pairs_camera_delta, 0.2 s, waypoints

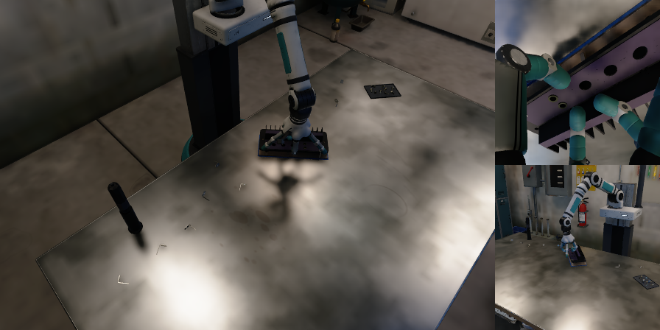R 177 -79 1252, 1 54 84, 8 -84 53, 35, tips 0 -25 132, 112 -36 129, 15 21 133, -15 21 133, -113 -36 129. Base. Camera 973, -1 -65 -76

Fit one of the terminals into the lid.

position x=+91 y=+5 z=-6 rotation rx=+0.0 ry=+0.2 rz=-0.1 grip=+1 thumb thumb_x=+0 thumb_y=+1 thumb_z=+0 index index_x=+0 index_y=+0 index_z=+0 middle middle_x=+0 middle_y=-1 middle_z=+0 ring ring_x=+1 ring_y=-1 ring_z=-1 little little_x=+0 little_y=+0 little_z=+0
